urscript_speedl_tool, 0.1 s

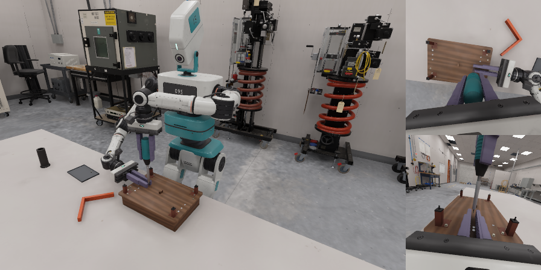R -229 609 824, 86 11 -50, -50 -1 -87, 13. L -220 469 820, 0 100 0, -97 0 24, 37. Base. Camera 687, 1 40 92, 100 -4 0

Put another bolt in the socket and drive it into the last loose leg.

speedl(in_tool([0.029, 0.001, -0.014, 0.00, 0.00, 0.00]), a=5) # right
rq_move(229) # right
speedl(in_tool([0.007, -0.023, -0.048, 0.00, 0.00, 0.00]), a=5) # left
rq_move(255) # left
set_base([0.000, 0.000, 0.00])
